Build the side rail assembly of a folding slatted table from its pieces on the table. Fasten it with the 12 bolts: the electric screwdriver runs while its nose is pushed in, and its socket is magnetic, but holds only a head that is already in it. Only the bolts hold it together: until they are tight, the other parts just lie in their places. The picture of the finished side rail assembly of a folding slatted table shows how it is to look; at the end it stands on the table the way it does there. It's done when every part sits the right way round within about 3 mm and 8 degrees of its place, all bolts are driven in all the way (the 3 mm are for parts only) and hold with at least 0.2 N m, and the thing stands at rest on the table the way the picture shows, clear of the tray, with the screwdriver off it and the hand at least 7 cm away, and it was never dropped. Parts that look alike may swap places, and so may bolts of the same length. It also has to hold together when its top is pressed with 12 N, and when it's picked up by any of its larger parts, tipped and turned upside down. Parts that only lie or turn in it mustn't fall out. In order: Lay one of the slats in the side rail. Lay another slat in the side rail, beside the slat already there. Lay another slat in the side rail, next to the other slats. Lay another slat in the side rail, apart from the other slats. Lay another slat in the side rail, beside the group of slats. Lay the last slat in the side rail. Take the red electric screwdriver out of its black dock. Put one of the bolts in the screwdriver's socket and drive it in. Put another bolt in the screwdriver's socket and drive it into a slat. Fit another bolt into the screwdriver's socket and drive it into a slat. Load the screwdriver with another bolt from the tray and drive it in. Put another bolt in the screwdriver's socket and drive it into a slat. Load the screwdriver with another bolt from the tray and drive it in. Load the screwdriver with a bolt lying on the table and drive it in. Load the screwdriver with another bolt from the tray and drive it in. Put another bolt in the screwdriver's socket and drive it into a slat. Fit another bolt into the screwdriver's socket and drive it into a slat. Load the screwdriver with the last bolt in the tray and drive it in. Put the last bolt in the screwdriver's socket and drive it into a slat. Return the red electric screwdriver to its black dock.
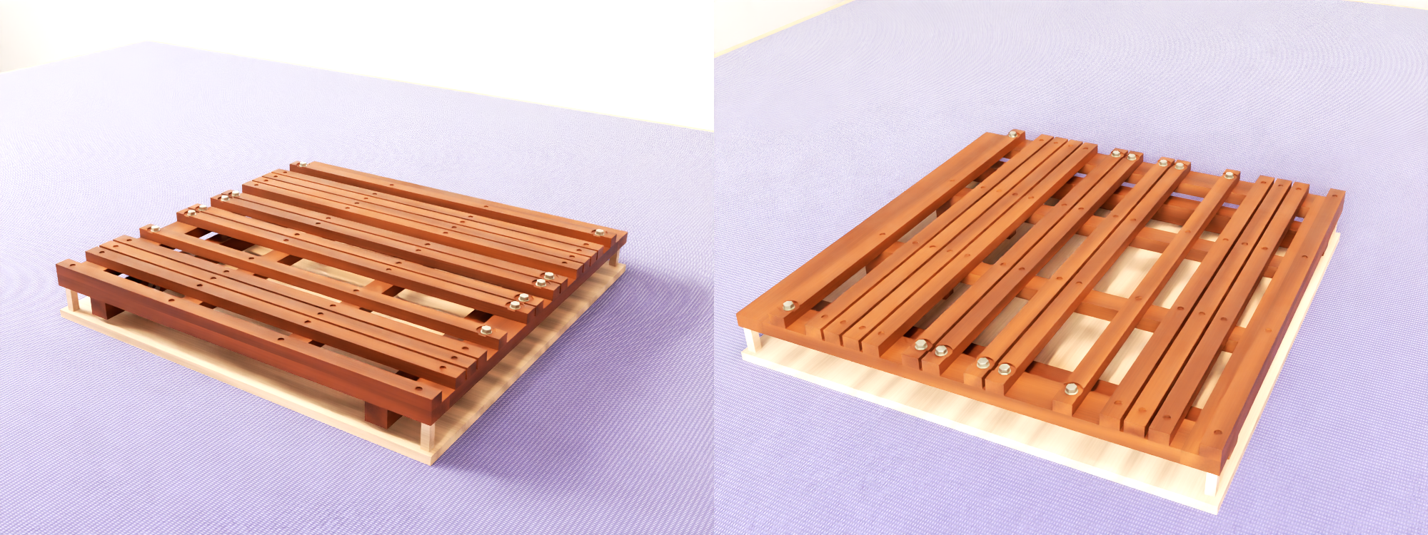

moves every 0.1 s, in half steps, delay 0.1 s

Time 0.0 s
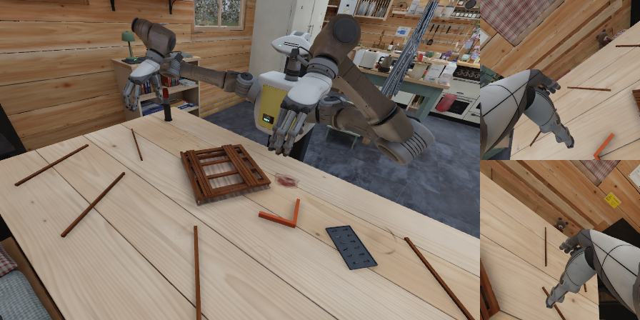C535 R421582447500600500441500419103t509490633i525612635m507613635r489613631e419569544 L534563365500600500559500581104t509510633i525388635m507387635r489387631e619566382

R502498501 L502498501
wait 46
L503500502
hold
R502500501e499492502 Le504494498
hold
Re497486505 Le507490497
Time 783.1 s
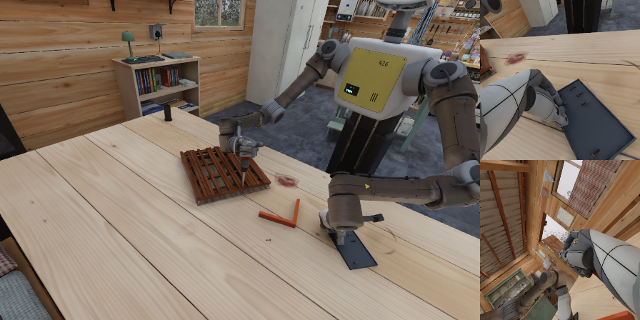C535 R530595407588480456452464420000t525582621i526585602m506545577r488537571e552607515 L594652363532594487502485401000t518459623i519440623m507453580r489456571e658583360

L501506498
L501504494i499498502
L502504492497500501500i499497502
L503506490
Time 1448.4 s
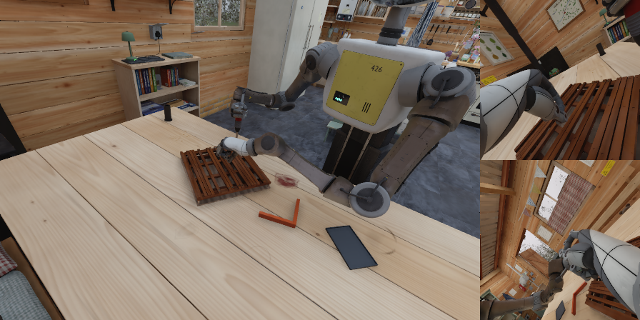C535 R521592474569483429428479434000t525584619i526583597m506536562r488533559e579610570 L493629434460589522585545473000t519454622i520443623m507453574r489456566e606611367

hold
hold
R502504501
hold
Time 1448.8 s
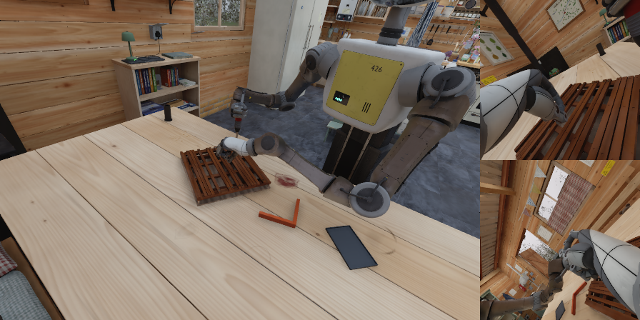C535 R521592474569483429428479434000t525584619i526583597m506536562r488533559e579610570 L493629434460589522585545473000t519454622i520443623m507453574r489456566e606611367

hold
R500504500
hold
hold
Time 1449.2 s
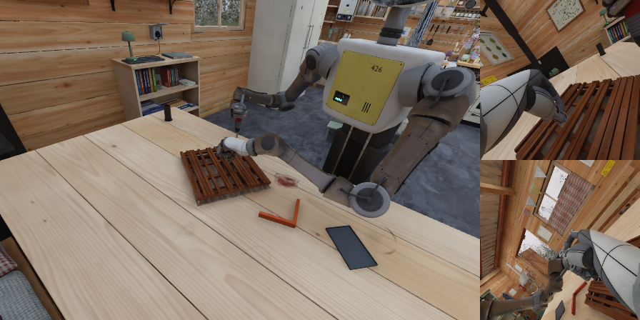C535 R521592474569483429428479434000t525584619i526583597m506536562r488533559e579610570 L493629434460589522585545473000t519454622i520443623m507453574r489456566e606611367

hold
R503504499
hold
hold
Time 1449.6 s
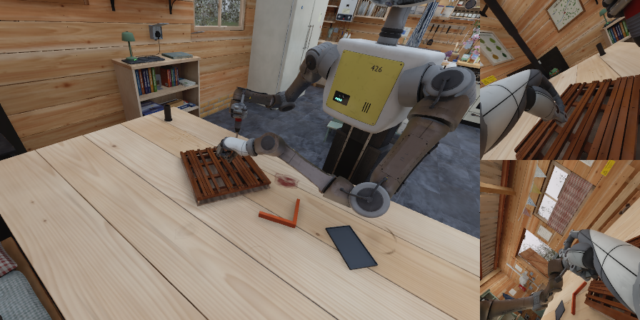C535 R521592474569483429428479434000t525584619i526583597m506536562r488533559e579610570 L493629434460589522585545473000t519454622i520443623m507453574r489456566e606611367

R500504500
hold
hold
hold
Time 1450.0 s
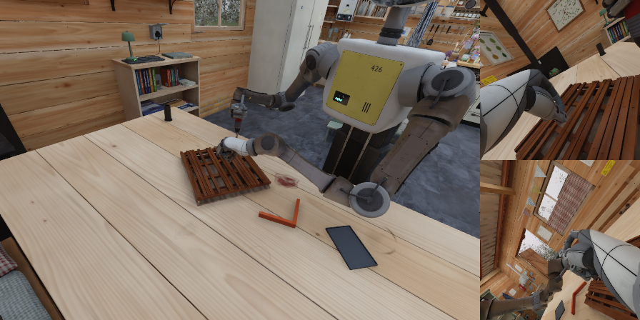C535 R521592474569483429428479434000t525584619i526583597m506536562r488533559e579611570 L493629434460589522585545473000t519454622i520443623m507453574r489456566e606611367

R502504501
hold
hold
R500504500
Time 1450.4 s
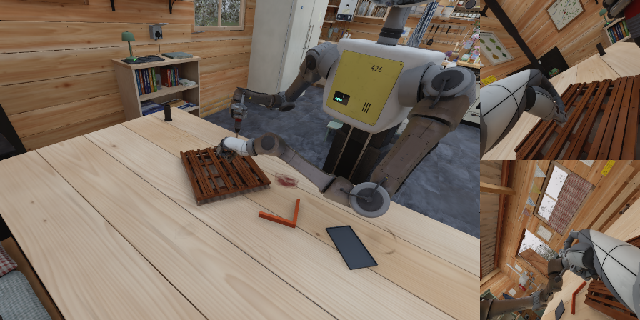C535 R521593474569483429428479434000t525584619i526583597m506536562r488533559e579611570 L493629434460589522585545473000t519454622i520443623m507453574r489456566e606611367

hold
hold
hold
R502504501
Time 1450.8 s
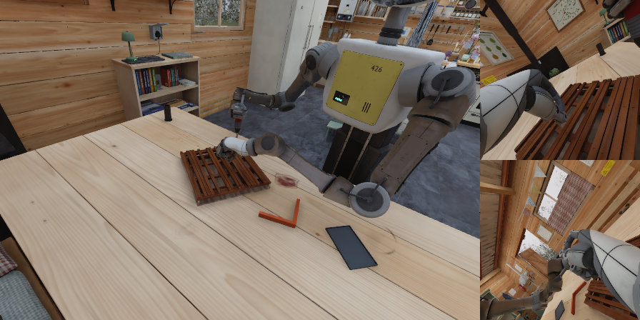C535 R521593474569483429428479434000t525584619i526583597m506536562r488533559e579611570 L493629434460589522585545473000t519454622i520443623m507453574r489456566e606611367

hold
hold
hold
R500504500
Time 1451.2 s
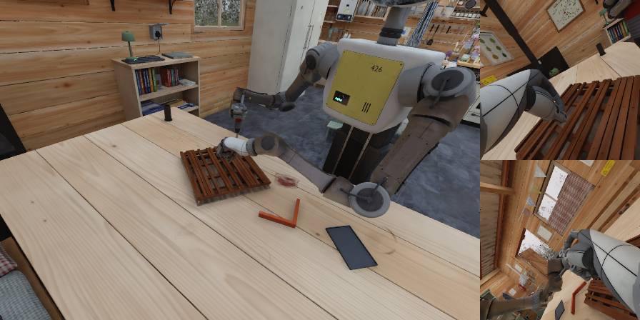C535 R521593474569483429428479434000t525584619i526583597m506536562r488533559e579611570 L493629434460589522585545473000t519454622i520443623m507453574r489456566e606611367

hold
hold
hold
R503504499
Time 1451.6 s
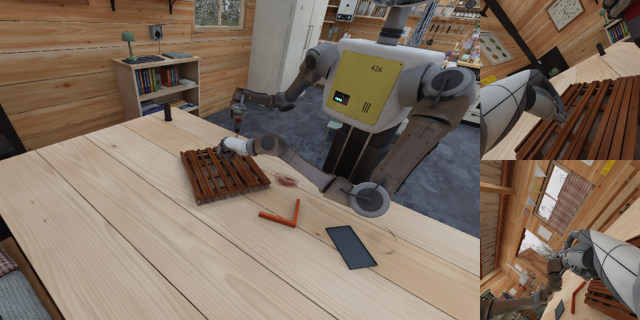C535 R521593474569483430428479434000t525584619i526583597m506536561r488532559e579611570 L493629434460589522585545473000t519454622i520443623m507453574r489456566e606611367

hold
R502504501
hold
hold
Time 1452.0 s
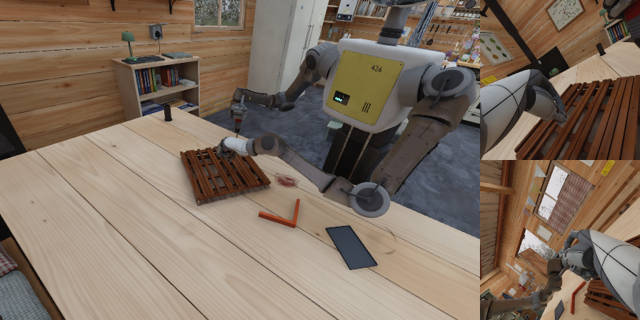C535 R521593474569484429428479434000t525584619i526583597m506536562r488532559e579611570 L493629434460589522585545473000t519454622i520443623m507453574r489456566e606611367

hold
R502506501
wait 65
R501504498
R501500498
R500494500
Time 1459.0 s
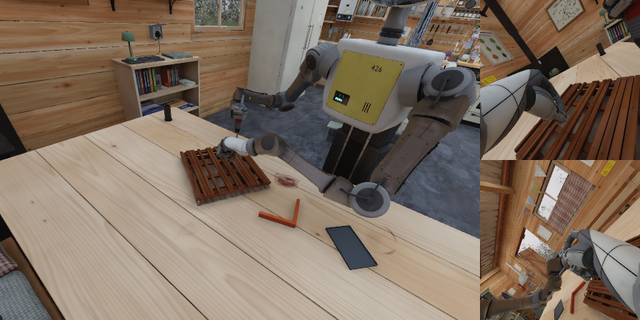C535 R521593474569484429428479434000t525584619i526583597m506536562r488532559e579611570 L493629434460589522585545473000t519454622i520443623m507453574r489456566e606611367

R502490501
R503488499
R503488499
R503488499498500499500
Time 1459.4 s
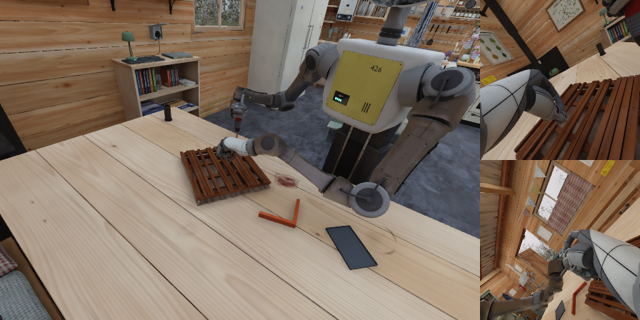C535 R520592474569483429427480434000t525584619i526583597m506536562r488532559e579610570 L493629434460589522585545473000t519454622i520443623m507453574r489456566e606611367

R504492500498498499500
R504494500500494500500
R503494502502492501500
R503496502501492503500
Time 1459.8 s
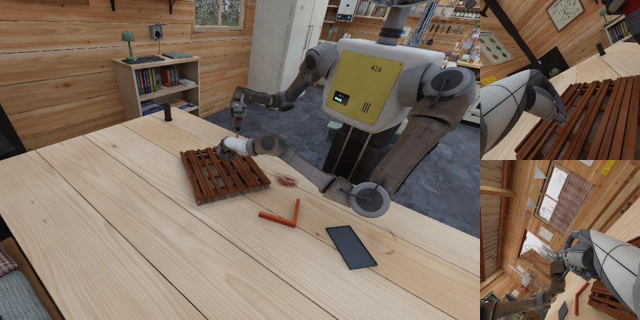C535 R521590475570481431429480433000t525584619i526583597m506536562r488532559e578610570 L493629434460589522585545473000t519454622i520443623m507453574r489456566e606611367

R504496500501498503500
R504494498502504501500
R502492497502508501500
R501490498500508500500
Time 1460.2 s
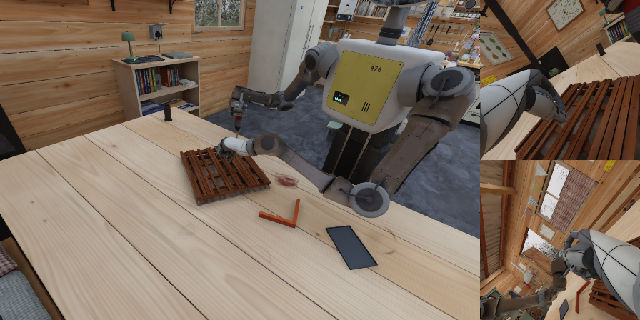C535 R521590475571481432430480432000t525584619i526583597m506536562r488532559e577610570 L493629434460589522585545473000t519454622i520443623m507453574r489456566e606611367

R501478498499506502500
R499464502
R487454511502500501500
R474452520e468476518
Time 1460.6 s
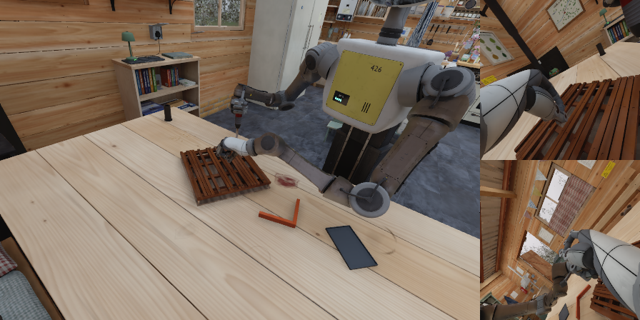C535 R520584475568481429427480435000t525584619i526583597m506536562r488532559e577608572 L493629434460589522585545473000t519454622i520443623m507453574r489456566e606611367

R467456527
R467462527e473496498
R473470521e481512484
R482476515
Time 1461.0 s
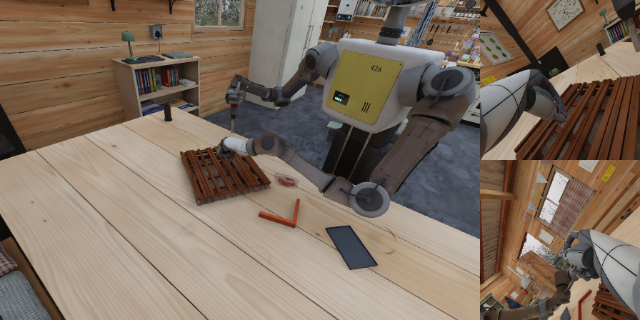C535 R513577480568482429427480435000t525584619i526583597m506536562r488532559e572606574 L493629434460589522585545473000t519454622i520443623m507453574r489456566e606611367

R491486507
hold
hold
hold
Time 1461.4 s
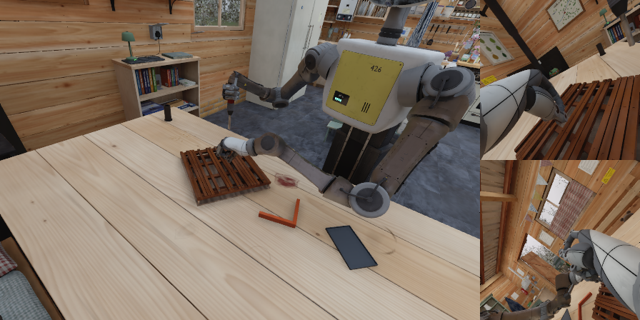C535 R510574482568481429427480435000t525584619i526583597m506536562r488532559e571607572 L493629434460589522585545473000t519454622i520443623m507453574r489456566e606611367

hold
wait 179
L499496506501500498500
L491490515501498494500
L479484527504496489500
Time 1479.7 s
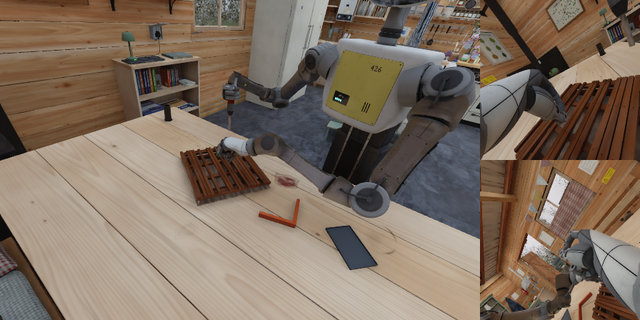C535 R510574482568481429427480435000t525584619i526583597m506536562r488532559e571607572 L492629435461589522586544473000t519454622i520443623m507453574r489456566e604610368

L470480538508494484500
L468478542508492479500
L469478540508494479500e438464533
L473480533506494482500
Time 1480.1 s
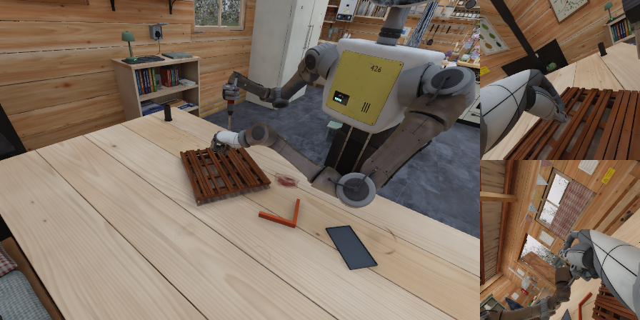C535 R510574482568481429427480435000t525584619i526583597m506536562r488532559e571607572 L486625443472592526592534480000t519454622i520443623m507453574r489456566e593604375

L480484525504496489500
L490488517503498495500
hold
hold
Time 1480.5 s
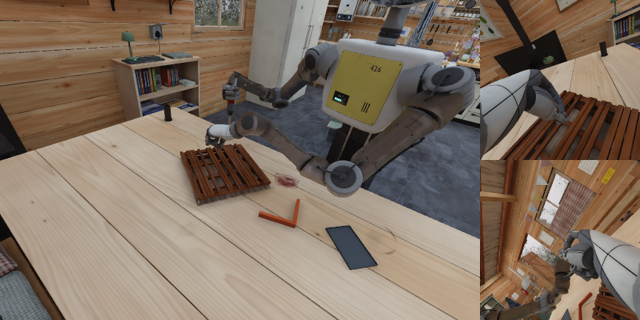C535 R510574482568481429427480435000t525584619i526583597m506536562r488532559e571607572 L482623448478593528595527483000t519454622i520443623m507453574r489456566e588601378

hold
hold
hold
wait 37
R500496500 L510494487
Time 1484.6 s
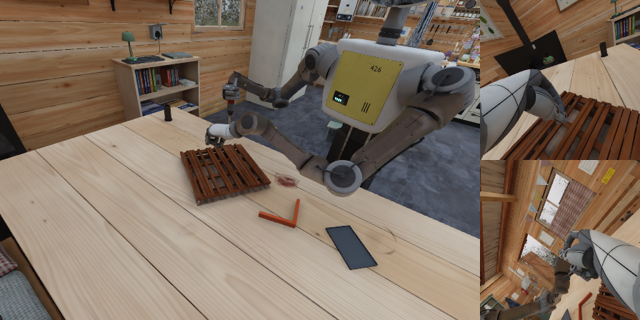C535 R510574482568481429427480435000t525584619i526583597m506536562r488532559e571607572 L482623448478593528595528483000t519454622i520443623m507453574r489456566e588602378

R495496501 L522488471
R490494501 L537484450498500499500
R487494502 L547482433
R485494502501504503500 L553480422498498496500e539494428
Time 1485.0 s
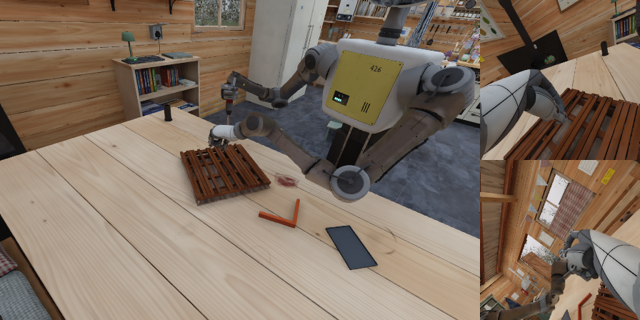C535 R508574482568481429427480435000t525584619i526583597m506536562r488532559e569607572 L489621438478594527595527483000t519454622i520443623m507453574r489456566e594602370

R482494503502506501500 L556478417496498495500
R481494505502508501500 L560476415494498494500
R479494504502508501500 L560476415494498494500
R476492504499510502500 L560478415494498494500
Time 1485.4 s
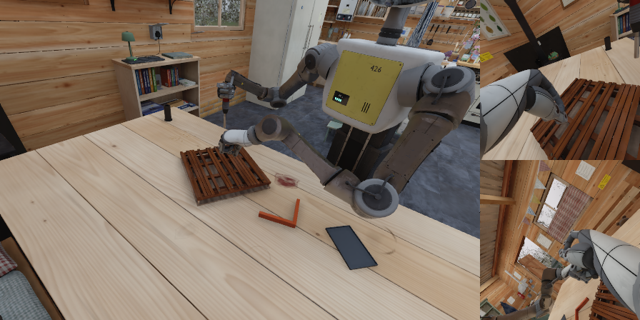C535 R503573483565482426424480438000t525584619i526583597m506536562r488532559e567606572 L501616421480595523596524484000t519454622i520443623m507453574r489456566e604600354

R471492506499512502500 L559478414494498494500
R470492508502512501500 L560476415495500492500e550466428
R470492508502512501500 L560476415495500492500
R468492507502514501500 L561476413494498494500
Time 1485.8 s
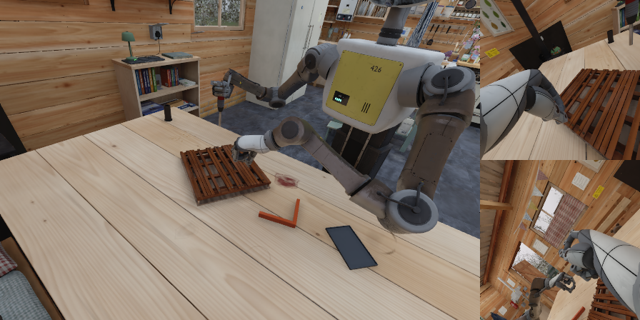C535 R495572484558482421419480445000t525584619i526583597m506536562r488532559e565606571 L514612403484597520597520484000t519454622i520443623m507453574r489456566e615595340

R468492507500514500500 L560478415494498494500
R467492508500514500500 L560478415494498494500
R467492508502514501500 L559478414494498494500
R467490508502514501500 L558476416494498494500
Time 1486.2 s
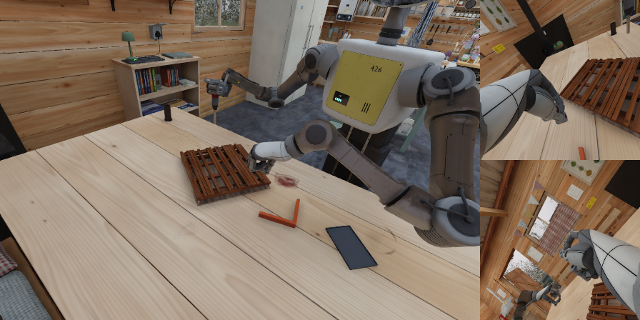C535 R487571486550481415414480454000t525584619i526583597m506536562r488532559e564606571 L526607385486598515598516485000t519454622i520443623m507453574r489456566e630587328

R468490507502512501500 L558476416494498494500
R467492508502512501500 L559478414494498494500
R467494508499514502500 L559478414497498493500e576434459
R468492507499514502500 L559478414497498493500
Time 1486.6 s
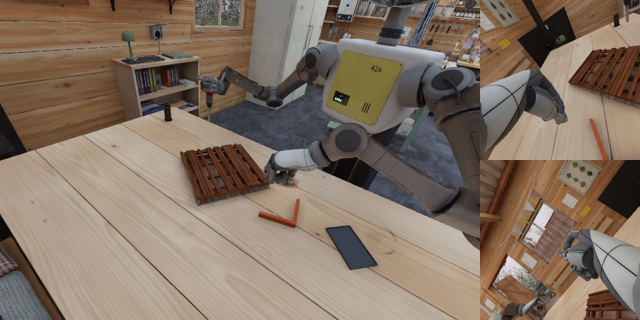C535 R479570487542481411410479462000t525584619i526583597m506536562r488532559e561605570 L538603367490599512598512486000t519454622i520443623m507453574r489456566e646576319

R469492505502514501500 L560478415494498494500
R471492506502512501500 L560478415494498494500
R473492507500512500500e488492504 L558476416494498494500
R475492506500512500500 L558478416494498494500
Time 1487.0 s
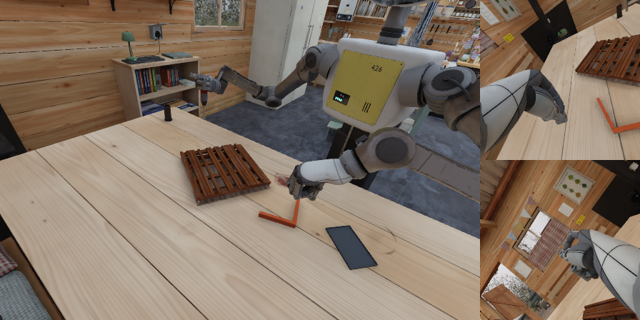C535 R472569488534481408407479470000t525584619i526583597m506536562r488532559e559605569 L551599349493599508599508487000t519454622i520443623m507453574r489456566e663562314

R476494504502510501500 L558478416494498494500
R478492506502508501500 L558476416496498495500
R481492505502508501500 L559476417496498495500
R484494504502508501500 L558478418494498494500
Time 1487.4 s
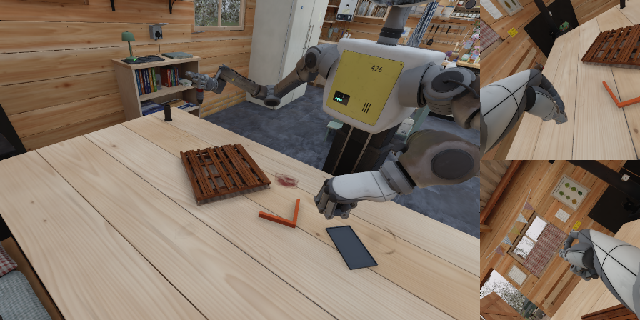C535 R466568489528482406405479476000t525584619i526583597m506536562r488532559e557604569 L563594331497600504599504488000t519454622i520443623m507453574r489456566e677547314

R485496502500506500500 L557478420494498494500
R486496503500504500500 L552480424495498497500
R488496504 L547482433497498498500
R488496504503502499500 L540486445
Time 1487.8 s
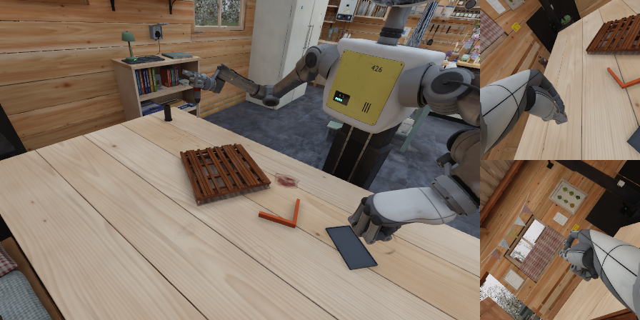C535 R463568490525481405404479479000t525584619i526583597m506536562r488532559e555604569 L574590315499600501599501490000t519454622i520443623m507453574r489456566e687535317

R491494504 L533490457
R495494501 L521492473
hold
hold
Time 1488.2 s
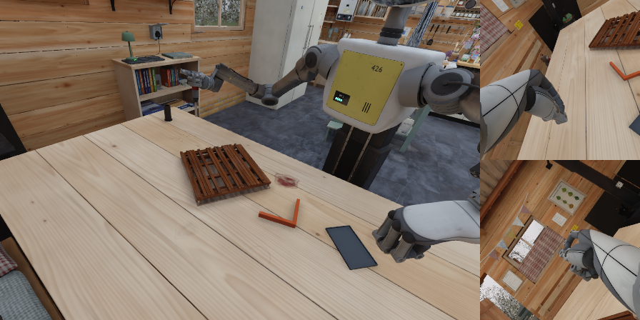C535 R461567490525482405404480479000t525584619i526583597m506536562r488532559e554603569 L579588308499600501599501490000t519454622i520443623m507453574r489456566e690531318

L502500501
hold
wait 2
B500498500
B497490500
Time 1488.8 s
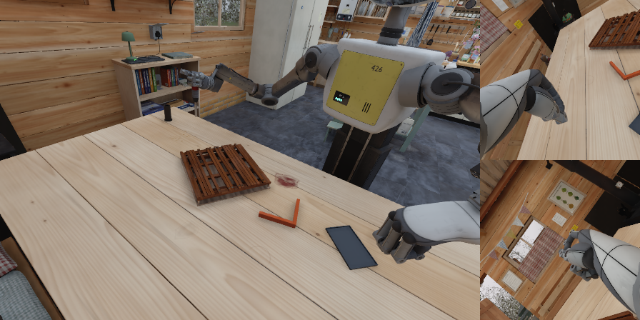C535 R461567490524482405404480479000t525584619i526583597m506536562r488532559e554603569 L578589308500600501599501490000t519454622i520443623m507453574r489456566e690531318

B492477500
B488463500
B485452499
B483446499
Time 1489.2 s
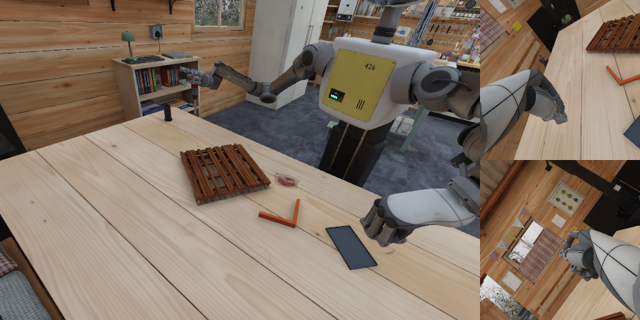C535 R457567505524482405404480479000t525584619i526583597m506536562r488532559e550603583 L574589322499600501599501490000t519454622i520443623m507453574r489456566e686531332

B482443500
B483446500
B485453499
B488464499
